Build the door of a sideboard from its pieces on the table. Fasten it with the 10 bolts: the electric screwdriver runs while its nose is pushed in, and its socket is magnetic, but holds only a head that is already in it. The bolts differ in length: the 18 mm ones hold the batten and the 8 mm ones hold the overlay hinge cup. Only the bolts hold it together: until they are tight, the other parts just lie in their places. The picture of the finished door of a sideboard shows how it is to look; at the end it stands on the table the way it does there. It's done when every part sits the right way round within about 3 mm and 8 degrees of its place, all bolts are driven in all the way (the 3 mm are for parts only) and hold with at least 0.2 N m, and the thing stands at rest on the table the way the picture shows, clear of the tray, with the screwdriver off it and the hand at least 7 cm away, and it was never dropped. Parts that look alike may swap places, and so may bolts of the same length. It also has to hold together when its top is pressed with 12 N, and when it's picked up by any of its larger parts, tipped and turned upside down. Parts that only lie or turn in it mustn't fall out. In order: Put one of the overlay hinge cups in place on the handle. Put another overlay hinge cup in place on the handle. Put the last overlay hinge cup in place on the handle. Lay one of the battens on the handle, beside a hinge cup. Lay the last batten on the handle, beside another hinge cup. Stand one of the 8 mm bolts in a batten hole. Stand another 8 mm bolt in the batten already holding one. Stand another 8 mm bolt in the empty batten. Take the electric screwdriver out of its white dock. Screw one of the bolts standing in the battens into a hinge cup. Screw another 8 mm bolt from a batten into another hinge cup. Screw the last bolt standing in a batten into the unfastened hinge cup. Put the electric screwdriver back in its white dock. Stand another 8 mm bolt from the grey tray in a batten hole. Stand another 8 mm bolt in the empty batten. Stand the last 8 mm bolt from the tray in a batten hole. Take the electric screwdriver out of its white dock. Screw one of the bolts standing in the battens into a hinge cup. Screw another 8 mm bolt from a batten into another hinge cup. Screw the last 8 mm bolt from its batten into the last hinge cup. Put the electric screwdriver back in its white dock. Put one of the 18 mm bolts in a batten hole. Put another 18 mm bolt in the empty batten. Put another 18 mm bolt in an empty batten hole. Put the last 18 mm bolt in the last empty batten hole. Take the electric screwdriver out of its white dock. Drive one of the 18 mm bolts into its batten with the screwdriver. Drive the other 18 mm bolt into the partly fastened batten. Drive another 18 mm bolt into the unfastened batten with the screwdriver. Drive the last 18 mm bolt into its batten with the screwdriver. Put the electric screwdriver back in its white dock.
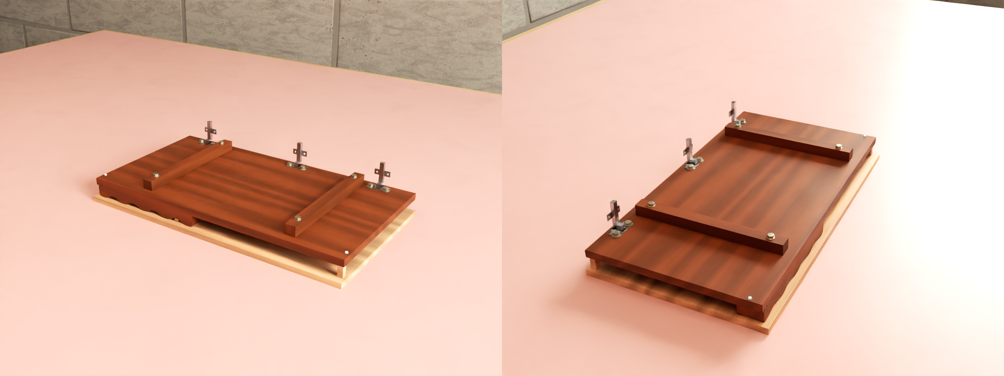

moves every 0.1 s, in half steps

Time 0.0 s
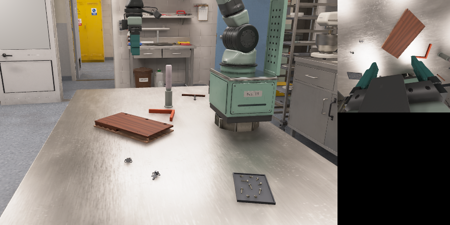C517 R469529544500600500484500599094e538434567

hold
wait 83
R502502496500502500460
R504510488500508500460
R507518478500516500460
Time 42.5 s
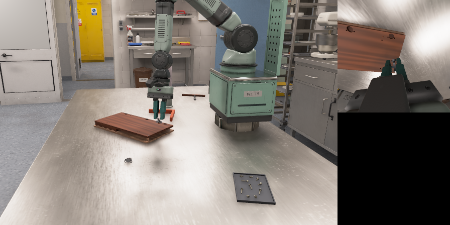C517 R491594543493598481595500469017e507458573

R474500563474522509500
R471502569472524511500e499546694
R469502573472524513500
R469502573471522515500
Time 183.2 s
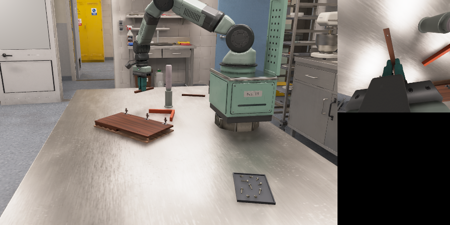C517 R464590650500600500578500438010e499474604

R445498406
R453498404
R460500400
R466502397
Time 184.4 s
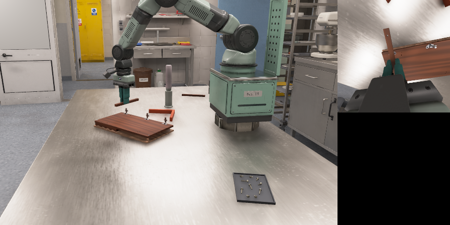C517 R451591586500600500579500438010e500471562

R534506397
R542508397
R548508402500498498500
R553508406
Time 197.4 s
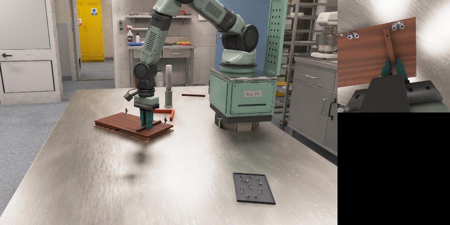C517 R479604542500600500580500439024e512471535

hold
hold
R500492500
R500482500
R500476498
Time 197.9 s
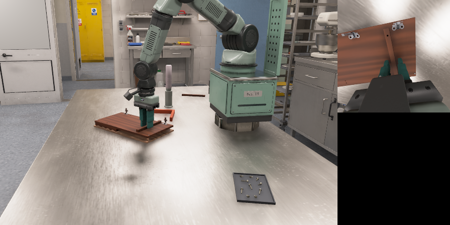C517 R479602542500600500580500439024e513470535

R498474500
R494468504500498500500
R488458512500494500500
R473452527500488500500
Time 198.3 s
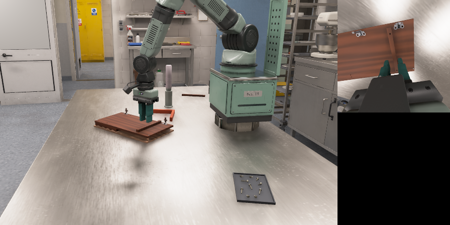C517 R478596543499600500581500441024e517465535

R456452546500482500500
R442456566500476500500
R437462576500472498500
R439470584500472500500
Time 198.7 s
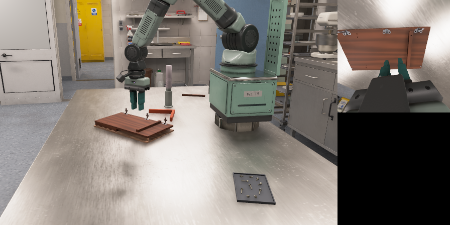C517 R468586555500600500589500454024e514462543

R445476592500472500500
R450480598500470500500
R456484598500470500500
R462488603500470500500
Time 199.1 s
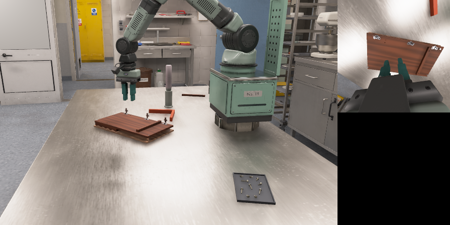C517 R457582574500600500597500474024e508462557

R468490605500472500526
R474492607502472500500
R480494607500472500500
R486496610500470500500
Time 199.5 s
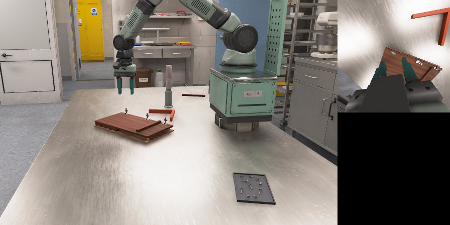C517 R452580596500600500600500494050e503463572

R494498610500472502500
R502498610500472502500
R508498606500472500500
R516498609502472500500
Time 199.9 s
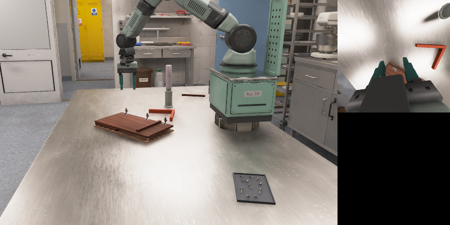C517 R452580618500600500599500515050e502465587

R520500607500472500500
R528500609500472500500
R530500605500472500500
R538502601500472500500
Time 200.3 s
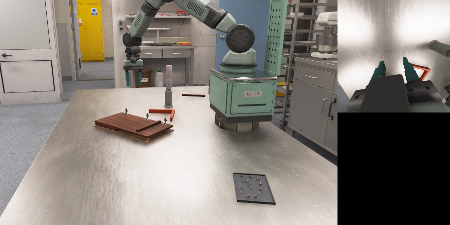C517 R457580640500600500594500534050e504466603

R544502598500474500500
R552504598500474500500
R555504596500472500500
R559506590500472500500
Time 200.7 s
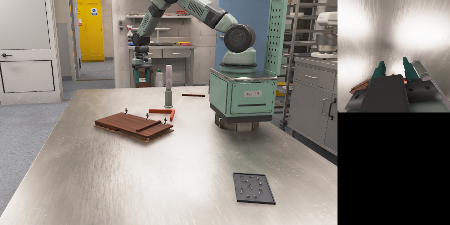C517 R467581660500600499586500552050e509467617

R565506590502472500500
R569506585502474500500
R573506579500474500500
R579508573500474500500
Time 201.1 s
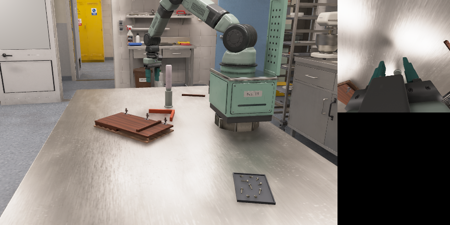C517 R481582677500600500574500567050e517467630

R584510569500472500500
R586510563500472500500
R592512563500472500500
R594514557500474500500
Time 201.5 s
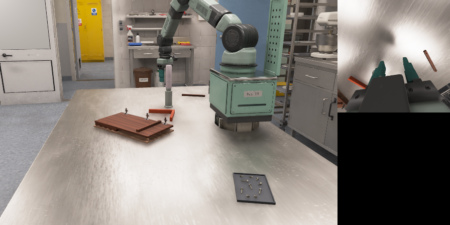C517 R499584691500600500559500581050e528468641

R594516550500474500500
R597516542500474500500
R601520536500472500500
R599522532500472500500
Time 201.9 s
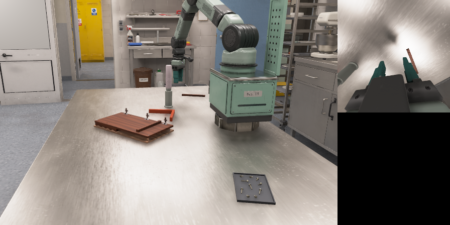C517 R519587700500600500542500591050e540468650

R601528528500474500500
R597532522500476500500
R585536515500478500500
R566538508500482500500
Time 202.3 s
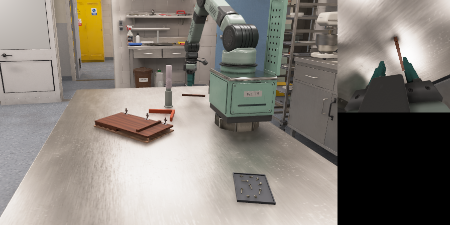C517 R538594705500600500526500597050e553471657

R544540504500490500500
R522532501500494500500
R508516500
hold
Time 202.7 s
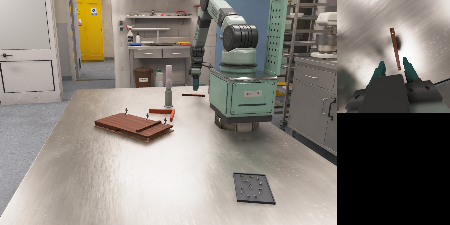C517 R544600705500600500520500598050e557474660

hold
hold
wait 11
R492502500
R484506497
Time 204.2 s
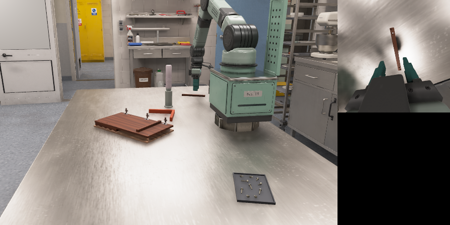C517 R544600705500600500520500598050e556474660

R480516495
R484524497502498500500
R490528498
R496524500
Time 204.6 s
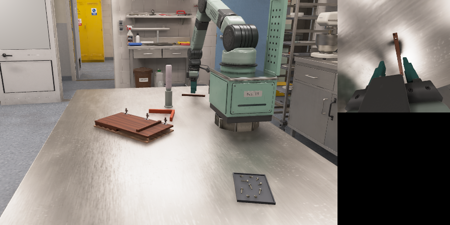C517 R540604705500600500519500598050e554478661

R498522500
R498520500
R500518500
R500514502
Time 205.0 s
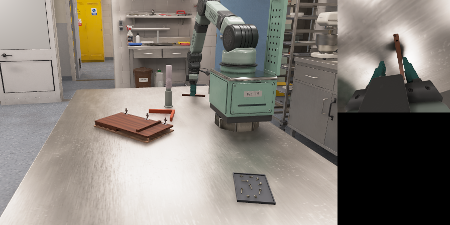C517 R540608704500600500519500598050e553481662

R500510500
R500506498
hold
hold
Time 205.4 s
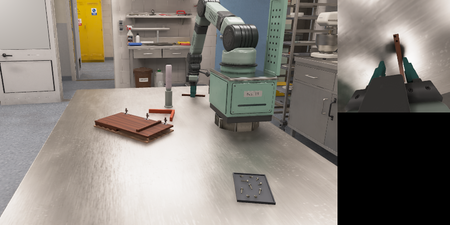C517 R540610704500600501519500598050e553482663

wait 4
R500500498
R498498494
R498496490
R498496490
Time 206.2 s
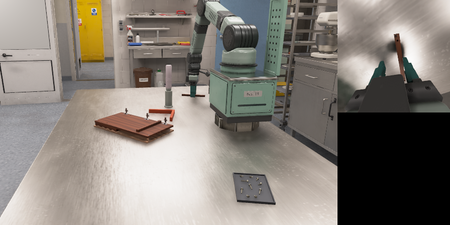C517 R540609703500600501519499598050e553481662

R498496490
R496496490
R498496492
R498496492
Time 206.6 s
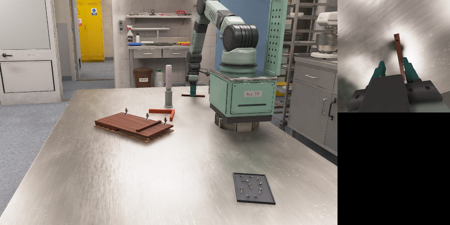C517 R540609701500600501519499598050e552480662

R498496490
R498496490
R498498490
R498498492
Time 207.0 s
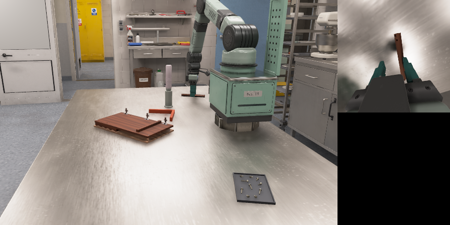C517 R539608699500600501519499598050e552478661

R500500500
R502504508
R502508508
R500510504
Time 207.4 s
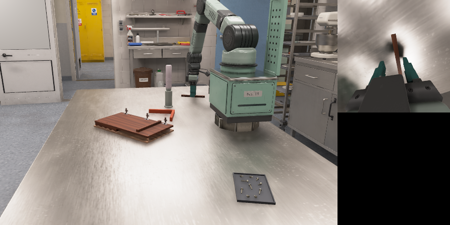C517 R539609700500600500519500598050e552479661

R500510502
R500508500
R500502494
R498496488
